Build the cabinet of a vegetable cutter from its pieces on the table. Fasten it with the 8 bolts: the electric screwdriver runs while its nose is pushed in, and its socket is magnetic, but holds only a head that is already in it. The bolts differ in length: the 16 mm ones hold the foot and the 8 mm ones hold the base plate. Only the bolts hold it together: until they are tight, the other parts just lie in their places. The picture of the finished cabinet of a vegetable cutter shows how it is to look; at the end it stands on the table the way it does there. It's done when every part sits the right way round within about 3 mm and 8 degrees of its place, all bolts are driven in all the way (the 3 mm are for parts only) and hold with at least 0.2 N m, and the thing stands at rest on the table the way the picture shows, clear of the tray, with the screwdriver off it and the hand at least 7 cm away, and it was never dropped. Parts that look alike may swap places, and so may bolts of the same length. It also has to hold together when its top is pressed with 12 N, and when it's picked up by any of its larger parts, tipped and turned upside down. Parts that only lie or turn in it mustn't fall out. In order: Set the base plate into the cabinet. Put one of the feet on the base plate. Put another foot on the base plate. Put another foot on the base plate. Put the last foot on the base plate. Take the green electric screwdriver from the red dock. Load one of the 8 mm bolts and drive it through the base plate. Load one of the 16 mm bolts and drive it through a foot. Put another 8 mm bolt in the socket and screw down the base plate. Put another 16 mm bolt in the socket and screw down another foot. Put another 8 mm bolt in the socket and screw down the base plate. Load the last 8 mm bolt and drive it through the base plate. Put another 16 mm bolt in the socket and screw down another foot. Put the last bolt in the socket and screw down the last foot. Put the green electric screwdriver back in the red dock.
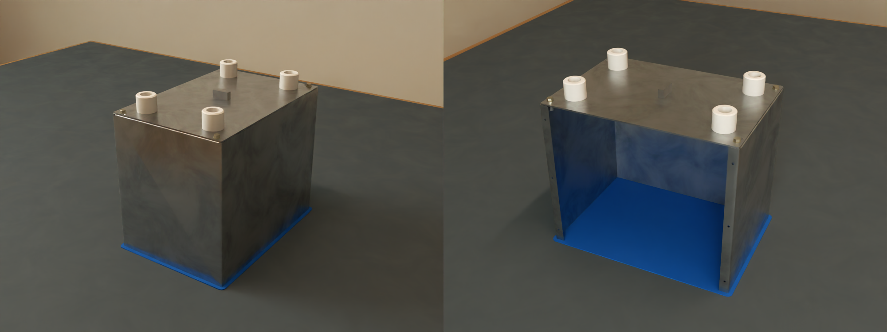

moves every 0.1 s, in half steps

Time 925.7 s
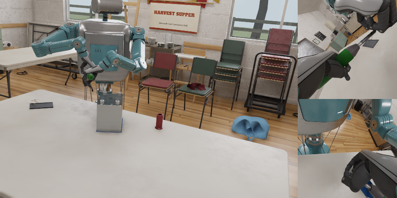C519 R406616677470595494592530526000t517538606i519551608m507544569e331578686 L418620638482598491597519512000t518438617i522432624m505462620e489597698

L500498502
L502496502
hold
L498496502
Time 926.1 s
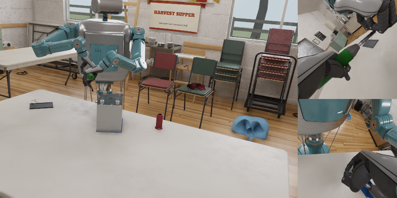C519 R406616677470595494592530526000t517538606i519551608m507544569e331577686 L418620638482598491597519512000t518438617i522432624m505462620e489597698

hold
L496498500
R500502500
L500498500
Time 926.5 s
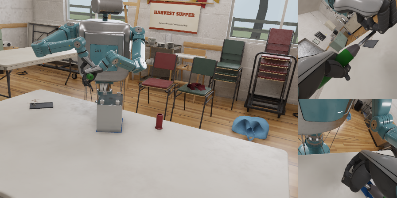C519 R406616677470595494592530526000t518538606i519551608m507544569e331578686 L418620638482598491597519512000t518438617i522432624m505462620e489597698

L502498502
hold
L502496502
hold
L500496502
L498496502
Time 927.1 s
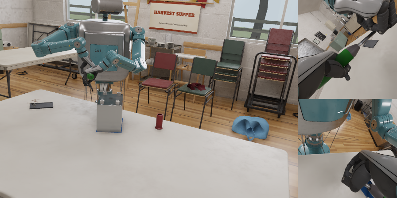C519 R406617677470595494592530526000t518538606i519551608m507544569e331578686 L418620638482598491597519512000t518438617i522432624m505462620e489597698

hold
L496498500
L498498500
L500498502
hold
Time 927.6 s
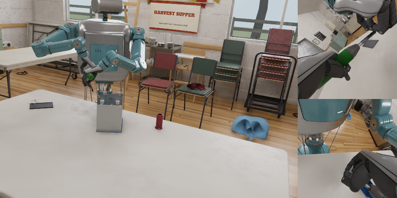C519 R406617677470595494592530526000t518538606i519551608m507544569e331578686 L418620639482598491597519512000t518438617i522432624m505462620e489597698

hold
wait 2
L502496498
L502496496
L503494492
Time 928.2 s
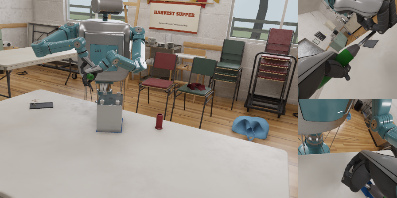C519 R406617676470595494592530526000t518538606i519551608m507544569e331578686 L418620638482598491597519512000t518438617i522432624m505462620e489597698

L503494490
L503494490
L503496494t504484490
L504496496
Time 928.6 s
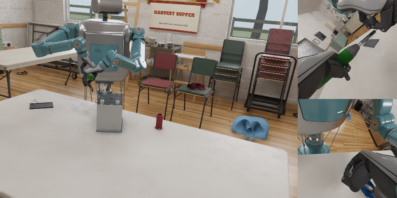C519 R406617676470595494592530526000t518539606i519550608m507544568e331578686 L419619636482598491597519512000t518438617i522432624m505462620e488596697

hold
hold
hold
hold
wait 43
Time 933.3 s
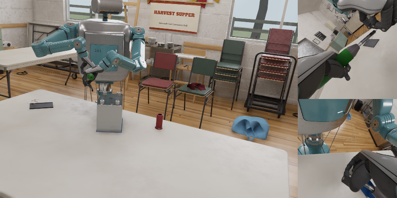C519 R406617677470595494592530526000t518539606i519550608m507544568e331578686 L419619636482598491597519512000t518438617i522432624m505462620e488596697

hold
hold
hold
hold
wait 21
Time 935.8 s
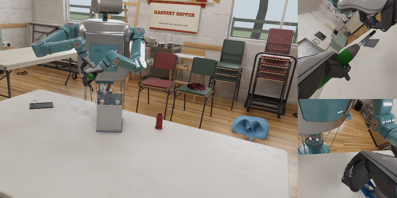C519 R406617677470595494592530526000t518539606i519550608m507544568e331578686 L419619636482598491597519512000t518438617i522432624m505462620e488596697

hold
hold
hold
hold
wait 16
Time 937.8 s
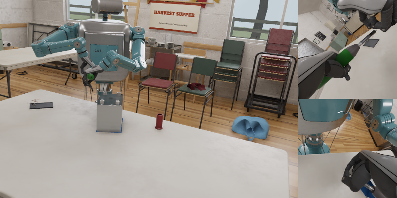C519 R406617677470595494592530526000t518539606i519550608m507544568e331578686 L419619636482598491597519512000t518438617i522432624m505462620e488596697

hold
hold
hold
hold
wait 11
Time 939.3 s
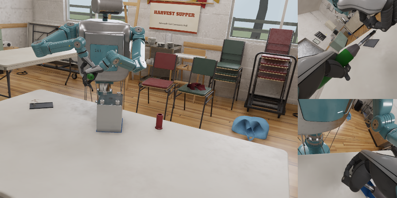C519 R406617677470595494592530526000t518539606i519550608m507544568e331578686 L419619636482598491597519512000t518438617i522432624m505462620e488596697

hold
hold
hold
hold
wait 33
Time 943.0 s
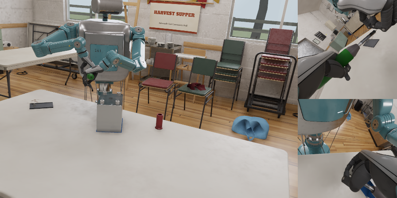C519 R406617677470595494592530526000t518539606i519550608m507544568e331578686 L419619636482598491597519512000t518438617i522432624m505462620e488596697

hold
hold
hold
hold
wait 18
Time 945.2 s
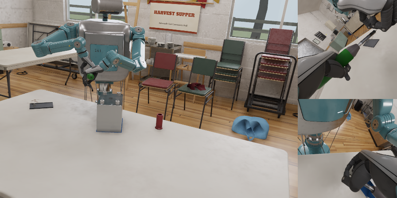C519 R406617677470595494592530526000t518539606i519550608m507544568e331578686 L419619636482598491597519512000t518438617i522432624m505462620e488596697

hold
hold
hold
hold
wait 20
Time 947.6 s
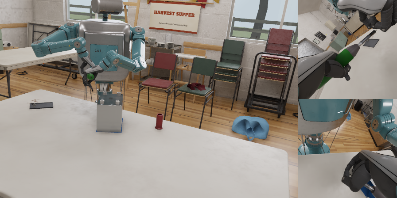C519 R406617677470595494592530526000t518539606i519550608m507544568e331578686 L419619636482598491597519512000t518438617i522432624m505462620e488596697

hold
hold
hold
hold
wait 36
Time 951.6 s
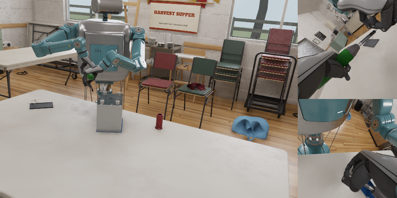C519 R406617677470595494592530526000t518539606i519550608m507544568e331578686 L419619636482598491597519512000t518438617i522432624m505462620e488596697

hold
hold
hold
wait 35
R494500505 L502496496
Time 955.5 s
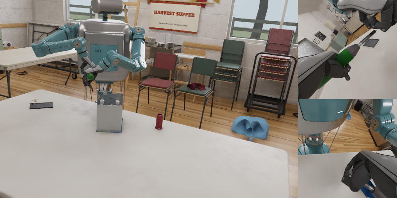C519 R406617677470595494592530526000t518539606i519550608m507544568e331578686 L419619636482598491597519512000t518438617i522432624m505462620e488596697

R477504515t500499500i500502500m500500502 L508492479
R456506519t500496500i499507500m500499503 L514484460498500500500
R428506508t500495501i499509501m500499504e434486538 L521470451494500499500
R411504494m500499503 L527454455490502497500
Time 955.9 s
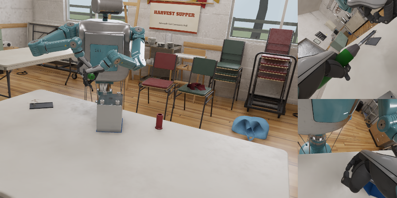C519 R397618679470595493592530526000t518536606i519556608m507543571e323577691 L422617629482598489597519512000t518438617i522432624m505462620e487591694

R402504487i499504500m500500502 L532432462481502494500
R402504487m500501502 L537418468473504493500
R404504486 L539414472469504493500
R410504488 L543420469467504492500
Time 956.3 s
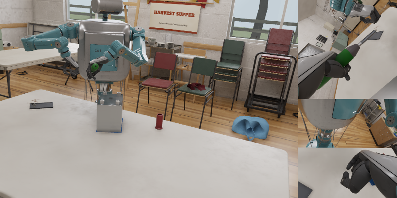C519 R376619676471595493592530526003t518534607i518560608m507543574e307572704 L429601620486595472598516506000t518438617i522432624m505462620e491583690

R424502490 L543430467467504492500
R447502492 L544442465467506492500
R473500497 L546456465465506492500
R492500499 L547468467465504492500
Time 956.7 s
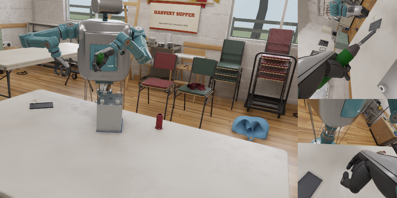C519 R364619675471595494592530526003t518534607i518560608m507543574e301569711 L439588612490585449599511498000t518438617i522432624m505462620e497579689

L547482467465504492500
L547492467465506492500
L546500465465506492500
L546506465465504492500
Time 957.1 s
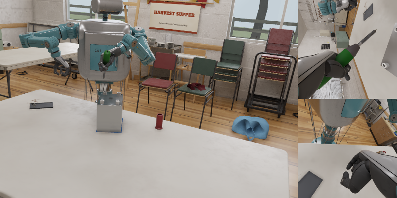C519 R364619674470595494592530526003t518534607i518560608m507543574e301569711 L447586605492572431600505493000t518438617i522432624m505462620e503581692

L544508465465504492500
L544510465465504492500
L544510465465506492500
L546508465467506492500
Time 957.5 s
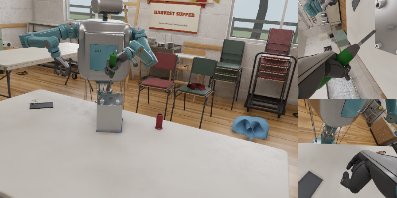C519 R364619674470595494592530526003t518534607i518560608m507543574e301569711 L458587595492548413599496489000t518438617i522432624m505462620e507586695

L546502463467504492500
L546500465467504492500
L543504467467506492500
L535512472473504493500
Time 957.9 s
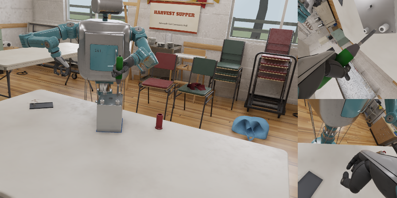C519 R364619674470595494592530526003t518534607i518560608m507543574e301569711 L468587586491525404598488487000t518438617i522432624m505462620e508587696

L520528484485502496500
L506534495
L498522500
hold
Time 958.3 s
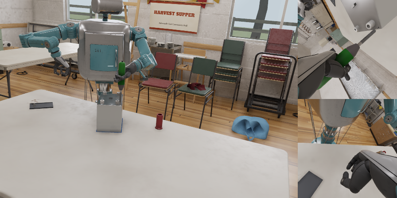C519 R364619674470595494592530526003t518534607i518560608m507543574e301569711 L470592584490518402598485487000t518438617i522432624m505462620e507590697

L500498502
hold
hold
hold
hold
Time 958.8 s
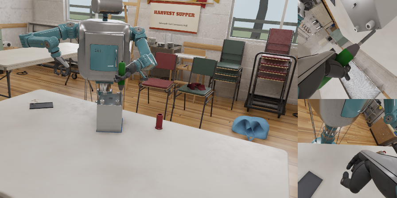C519 R364619674470595494592530526003t518534607i518560608m507543574e301569711 L470593584490518402598485488000t518438617i522432624m505462620e507590697

hold
hold
hold
hold
hold
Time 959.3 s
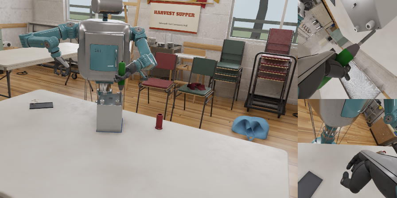C519 R364619674470595494592530526003t518534607i518560608m507543574e301569711 L470593584490518402598485488000t518438617i522432624m505462620e507590697

hold
hold
hold
hold
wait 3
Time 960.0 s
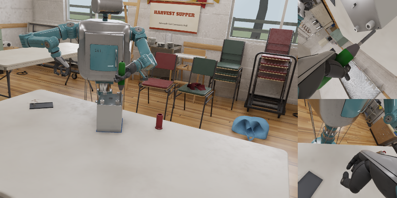C519 R364619674470595494592530526003t518534607i518560608m507543574e301569711 L470593584490518402598485488000t518438617i522432624m505462620e507590697

hold
hold
hold
hold
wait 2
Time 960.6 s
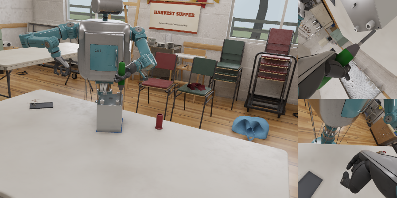C519 R364619674470595494592530526003t518534607i518560608m507543574e301569711 L470593584490518402598485488000t518438617i522432624m505462620e507590697

hold
hold
hold
hold
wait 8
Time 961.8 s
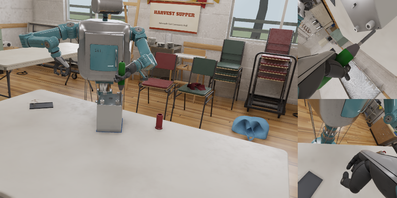C519 R364619674470595494592530526003t518534607i518560608m507543574e301569711 L470593584490518402598485488000t518438617i522432624m505462620e507590697

hold
hold
hold
hold
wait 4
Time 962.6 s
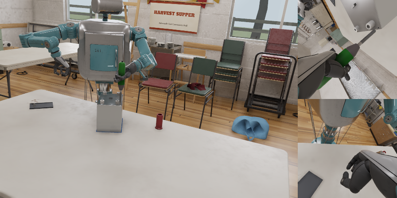C519 R364619674470595494592530526003t518534607i518560608m507543574e301569711 L470593584490518402598485488000t518438617i522432624m505462620e507590697

hold
hold
hold
hold
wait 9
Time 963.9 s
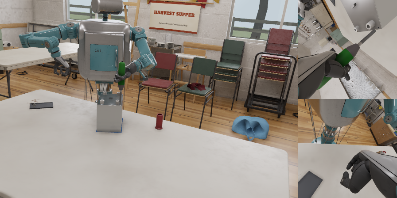C519 R364619674470595494592530526003t518534607i518560608m507543574e301569711 L470593584490518402598485488000t518438617i522432624m505462620e507590697

hold
hold
hold
hold
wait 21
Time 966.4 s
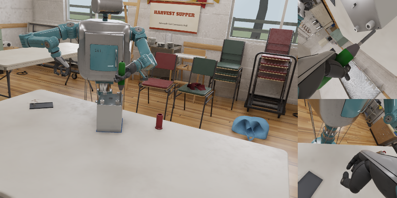C519 R364619674470595494592530526003t518534607i518560608m507543574e301569711 L470593584490518402598485488000t518438617i522432624m505462620e507590697

hold
hold
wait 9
R500500498498502500500
R501504492494504501500
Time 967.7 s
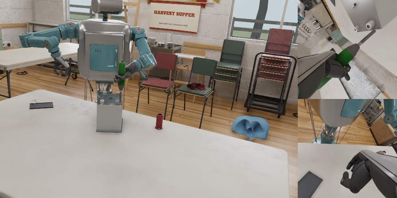C519 R364619674470595493592531525003t518534607i518560608m507543574e301569711 L470593584490518402598485488000t518438617i522432624m505462620e507590697

R502510484490504499500
R503514473486504498500e498496500
R502518464480506498500
R503518453473508497500e498496502
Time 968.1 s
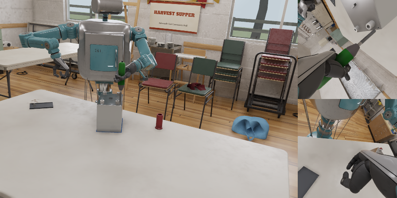C519 R365622668470594484593532518003t518534607i518560608m507543574e301569711 L470593584490518402598485488000t518438617i522432624m505462620e507590697

R502520447469508495500
R501518439463506494500e497496506
R503518433459504494500
R504512429455500493500e496498504
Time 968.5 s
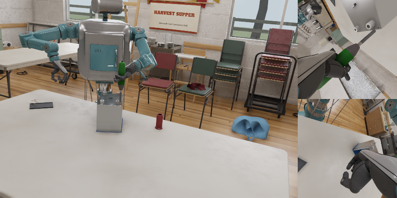C519 R365626654472588463595532505003t518534607i518560608m507544574e301569712 L470593584490518402598485488000t518438617i522432624m505462620e507589697

R506508431451496491500
R511498432447490492500e495496509
R517492440445484492500e495494507
R527480449443476490500e497494506
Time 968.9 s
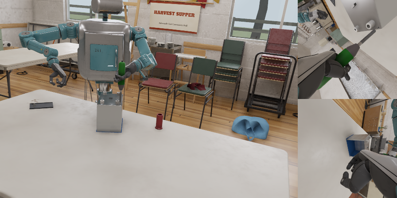C519 R367626640479573435596528500003t518534607i518560608m507544574e300568713 L470592584490518402598485488000t518438617i522432624m505462620e507589697

R542468459442466488500e496498504
R557456474442458488500e500496500
R572448492444450488500e501496494
R582442513449442490500
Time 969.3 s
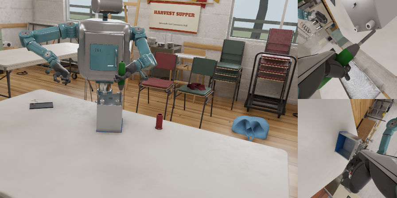C519 R381615632509536407596523518003t518534607i518560608m507544574e300567713 L470592584490518402598485488000t518438617i522432624m505462620e507589697

R587450537455436493500
R583462557460430498500e508488483
R573482578466424504500
R557508600473420515500e508490483
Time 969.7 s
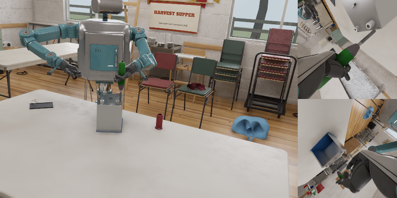C519 R398606641549511414581530550003t518534607i518560608m507544574e302565710 L470593584490518402598485488000t518438617i522432624m505462620e507589697

R534530607478420523500
R508552608483422532500e508490485
R481566603489424542500
R456580593493428549500e510486483
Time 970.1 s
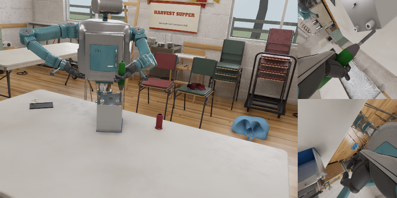C519 R404616668589517459527553581003t518534607i518560608m507544574e303562707 L470593584490518402598485488000t518438617i522432624m505462620e507590697

R430584578494434557500
R408582558495442563500e508486485
R392572540493448565500
R382562521493454567500
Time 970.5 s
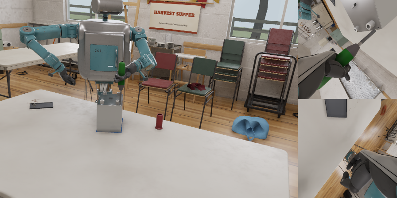C519 R385635683583555497467555577003t518534607i518560608m507544574e304560704 L470593584490518402598485488000t518438617i522432624m505462620e507590697

R376546506493462567500
R376532492491470565500
R383518481489474564500
R392504474488478560500e507492491
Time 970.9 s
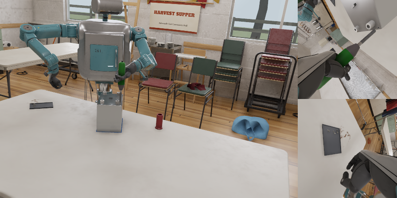C519 R357644683548587509428533561003t518534607i518560608m507544574e306556702 L470593584490518402598485488000t518438617i522432624m505462620e507590697

R404494472488482554500
R419486473487486546500
R433482473488490540500
R445482476490494533500
